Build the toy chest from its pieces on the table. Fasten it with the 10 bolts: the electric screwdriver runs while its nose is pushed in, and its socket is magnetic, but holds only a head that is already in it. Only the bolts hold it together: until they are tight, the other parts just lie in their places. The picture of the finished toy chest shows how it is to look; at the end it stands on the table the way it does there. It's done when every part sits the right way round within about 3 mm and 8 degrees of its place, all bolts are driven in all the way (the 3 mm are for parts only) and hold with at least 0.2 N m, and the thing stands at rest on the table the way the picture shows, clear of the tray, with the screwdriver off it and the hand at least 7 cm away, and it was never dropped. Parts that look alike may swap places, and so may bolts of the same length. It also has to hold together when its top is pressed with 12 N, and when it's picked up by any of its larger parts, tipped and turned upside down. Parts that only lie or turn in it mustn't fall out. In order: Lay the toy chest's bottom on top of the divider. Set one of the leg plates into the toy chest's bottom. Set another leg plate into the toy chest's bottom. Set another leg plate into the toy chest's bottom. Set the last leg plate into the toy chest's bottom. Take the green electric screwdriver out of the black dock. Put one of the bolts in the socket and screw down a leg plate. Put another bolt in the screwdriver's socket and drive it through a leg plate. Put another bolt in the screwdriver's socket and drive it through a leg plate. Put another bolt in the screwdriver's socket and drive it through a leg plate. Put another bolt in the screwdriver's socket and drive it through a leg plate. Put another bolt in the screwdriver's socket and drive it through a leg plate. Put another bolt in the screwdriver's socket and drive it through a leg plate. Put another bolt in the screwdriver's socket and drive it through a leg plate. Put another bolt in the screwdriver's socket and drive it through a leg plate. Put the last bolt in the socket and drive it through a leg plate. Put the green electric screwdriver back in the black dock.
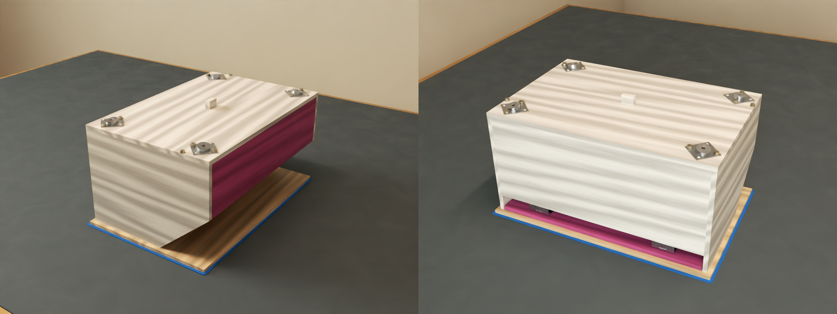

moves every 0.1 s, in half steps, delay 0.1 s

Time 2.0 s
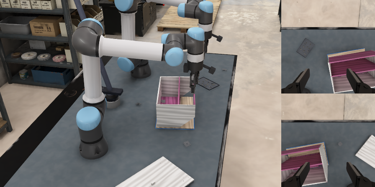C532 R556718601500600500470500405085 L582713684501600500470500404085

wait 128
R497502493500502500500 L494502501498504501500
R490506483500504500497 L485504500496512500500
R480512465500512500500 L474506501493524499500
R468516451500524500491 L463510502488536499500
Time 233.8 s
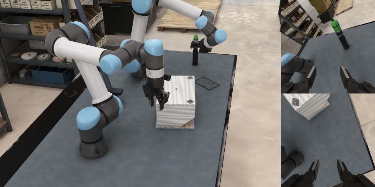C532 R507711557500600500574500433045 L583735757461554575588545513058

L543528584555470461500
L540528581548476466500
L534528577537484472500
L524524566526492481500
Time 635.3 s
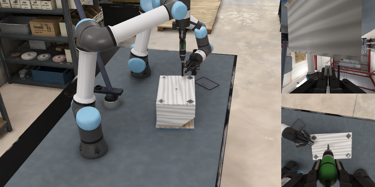C532 R547684663500600500488500401035 L552737682439511421579500439001

R497498559502486499500
R498500543502492499500 L497500499
R499502527
R500502515 L499500498
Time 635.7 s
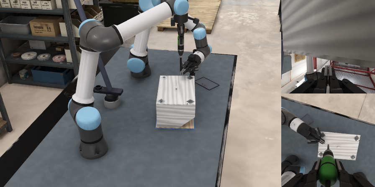C532 R547684674501600500497500400035 L551737681440511421580500439001

R501500506
hold
hold
hold
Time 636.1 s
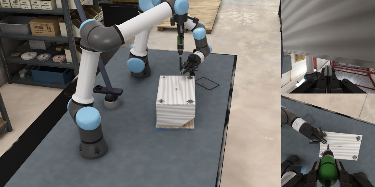C532 R547684675501600500497500400035 L551737681440511421579500439001

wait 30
R501500502
R505502506
R508506512
R511510515
R510510513
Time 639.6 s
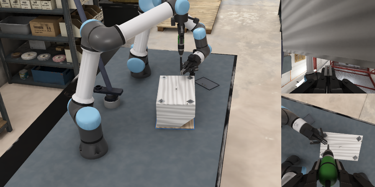C532 R548685677501600500497500400035 L551737681440511421579500439001

R505508506
L500498500
R498500501
hold
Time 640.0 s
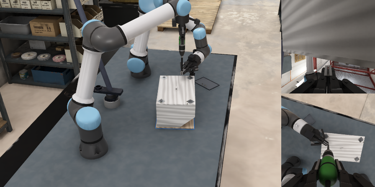C532 R549687678501600500497500400035 L551737681440511421579500439001

hold
L500500500
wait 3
R501502502
R501504502500502500500
R500504500500514500500
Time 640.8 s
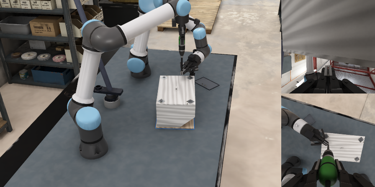C532 R549687679501600500497500400035 L551737681440511421579500439001

R500504500500530500500
R500502500500538500500
R500500500500540500500
R500500500502540499500
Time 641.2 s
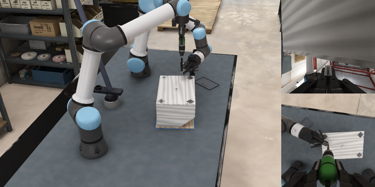C532 R549687678501600500475500403035 L551737681440511421579500439001

R500502500502538499500
R500502500500538500500
R502500499500538500500
R502500499500538500500
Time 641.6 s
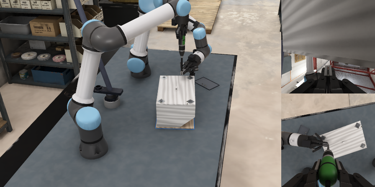C532 R549687678501600500448500415035 L551737681440511421579500439001

R502500499502538499500
R501500502502538499500
R501500502500540500500
R500500500500540500500
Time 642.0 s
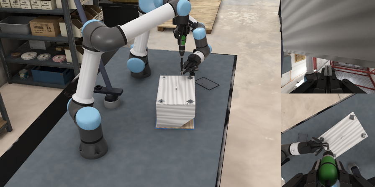C532 R549687678500600500426500433035 L551737681440511421580500439002

R499500498500538500500
R499500498500538500500
R500500500500538500500
R500500500500538500500
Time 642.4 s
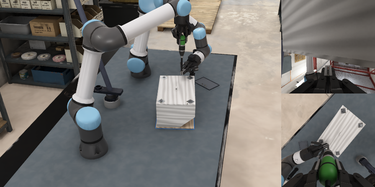C532 R549687678500600500409500458035 L551737681440511421579500439002

R500500500500534500500
R500500500500512500500
R500500500500492500500
R500500500500496500500
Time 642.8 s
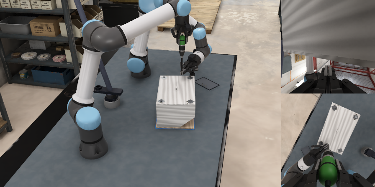C532 R549687678500600500404500473035 L551737681440511421579500439002

R500500500500506500500
R500500500500502500500
R500502500500496500500
R500500500500496500500
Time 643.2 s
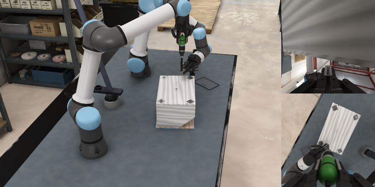C532 R549687678500600500404500473035 L551737681440511421579500439002

R500500500
hold
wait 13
R500496500
hold
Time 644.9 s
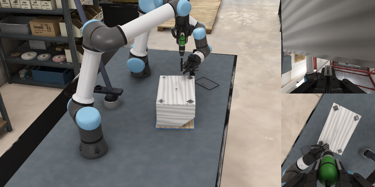C532 R549687678500600500404500472035 L551737681440511421579500439002

R500496500
R500496500
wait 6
R500500500
R500502500
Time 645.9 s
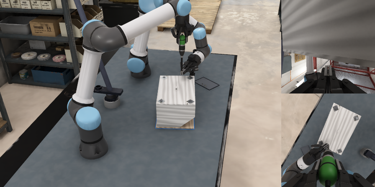C532 R549687678500600500404500472035 L551737681440511421579500439002

R500504500500490500500
R500504500500474500500
R500502500500462500500
R498500501500460500500
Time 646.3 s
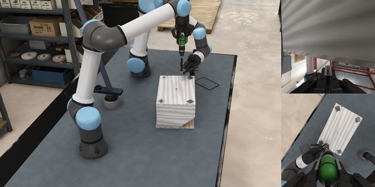C532 R549688678500600500409500459035 L551737681440511421580500439001

R498500501500462500500
R498502501500462500500
R500500500500462500500
R502500499500462500500
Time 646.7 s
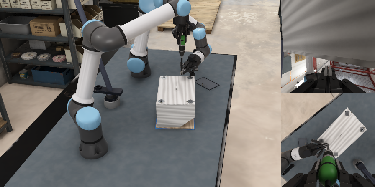C532 R549688678500600500424500435035 L551737681440511421579500439002

R502500499500460500500
R502500499500460500500
R501500502499462498500
R501500502499462498500
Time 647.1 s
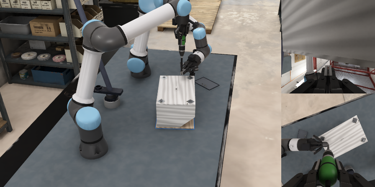C532 R549687678500600500447500415035 L551737681440511421580500439001

R499500503499462498500
R498500501502462499500
R498496501502462499500
R500498500502462499500
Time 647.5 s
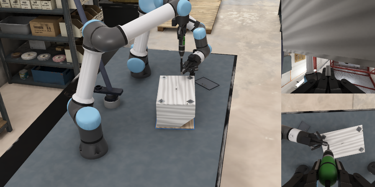C532 R549688678500600499473499404035 L551737681440511421580500439000

R500498500500510500500 L500500500
hold
hold
hold
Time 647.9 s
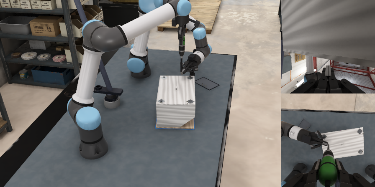C532 R549688678500600499472499404035 L551737681440511421579500439000

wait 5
L502500504
L503500505500500500514
L505498506500500500513
R500494500 L504498505
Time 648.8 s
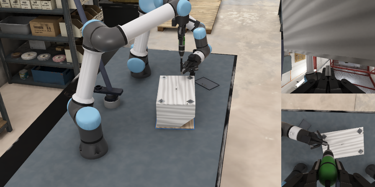C532 R549688678500600499472499404035 L551737681440511421580500439014

R500490500 L504500505
R502486499
R502482499
R500482500
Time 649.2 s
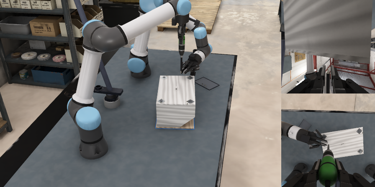C532 R549686678500600499472499404035 L552737682440511421580500439013

R500486500
R500490500
hold
hold
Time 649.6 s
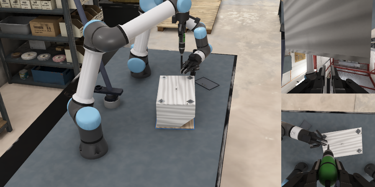C532 R549683678500600500472499404035 L552737682440511421579500439013

hold
L501500502
hold
hold
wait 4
